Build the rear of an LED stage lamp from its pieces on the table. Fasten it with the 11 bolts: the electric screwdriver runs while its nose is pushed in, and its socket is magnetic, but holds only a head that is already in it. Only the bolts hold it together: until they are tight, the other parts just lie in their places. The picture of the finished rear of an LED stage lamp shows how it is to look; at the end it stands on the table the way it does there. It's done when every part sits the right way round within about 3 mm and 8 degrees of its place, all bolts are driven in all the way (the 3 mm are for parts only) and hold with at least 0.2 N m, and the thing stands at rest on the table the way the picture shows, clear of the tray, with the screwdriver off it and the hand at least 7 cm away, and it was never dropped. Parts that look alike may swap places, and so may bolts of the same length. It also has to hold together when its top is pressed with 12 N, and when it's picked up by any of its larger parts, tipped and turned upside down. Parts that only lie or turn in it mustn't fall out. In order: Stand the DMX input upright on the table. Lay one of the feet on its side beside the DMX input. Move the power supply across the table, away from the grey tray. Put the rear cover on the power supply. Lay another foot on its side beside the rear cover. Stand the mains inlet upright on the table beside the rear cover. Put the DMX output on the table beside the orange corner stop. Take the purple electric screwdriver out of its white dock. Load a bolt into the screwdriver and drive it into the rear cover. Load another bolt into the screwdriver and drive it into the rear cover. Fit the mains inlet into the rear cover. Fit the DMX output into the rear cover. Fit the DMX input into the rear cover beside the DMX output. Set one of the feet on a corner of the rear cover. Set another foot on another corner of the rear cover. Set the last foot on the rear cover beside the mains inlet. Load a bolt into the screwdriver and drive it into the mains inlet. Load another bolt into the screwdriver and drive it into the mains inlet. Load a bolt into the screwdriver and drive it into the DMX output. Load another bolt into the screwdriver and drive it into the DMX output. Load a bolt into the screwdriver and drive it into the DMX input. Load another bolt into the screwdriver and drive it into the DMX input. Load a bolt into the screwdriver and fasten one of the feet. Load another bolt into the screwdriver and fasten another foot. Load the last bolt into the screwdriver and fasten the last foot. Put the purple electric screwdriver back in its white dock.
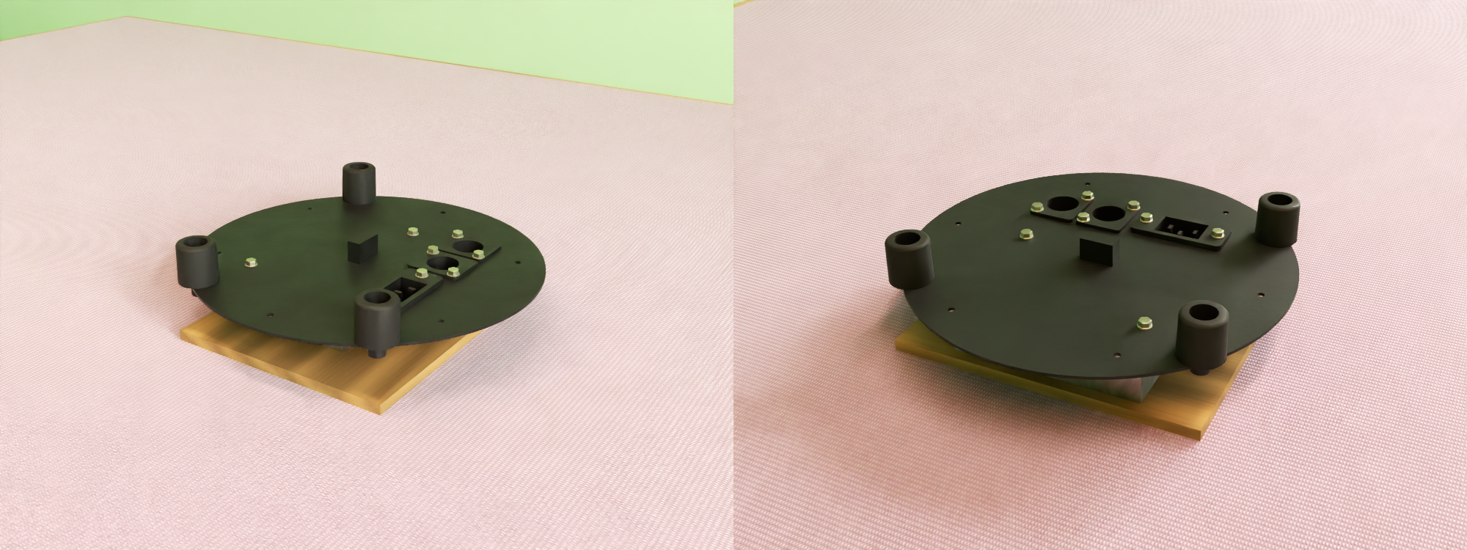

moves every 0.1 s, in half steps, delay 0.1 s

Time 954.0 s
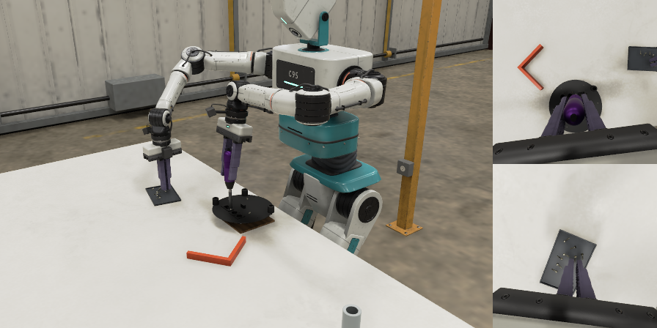C522 R420683646498600509570495571007e449579707 L484652595483598491441497580033e540580541

R500510500500476500500
R500510500 L500508500
R500510500
R500510500 L500508500
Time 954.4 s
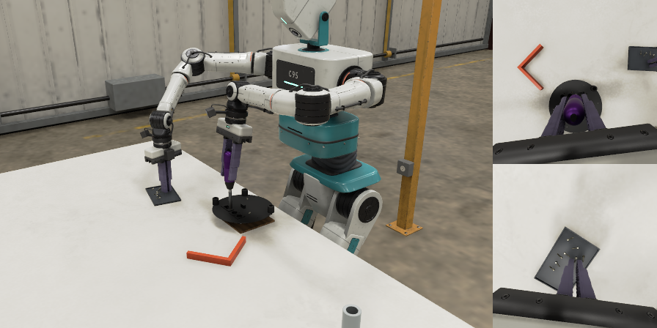C522 R420685646498600509565495576007e449581706 L484652595483598491441497580033e540580541

hold
R498502500500500500493 L500508500
hold
L500510500
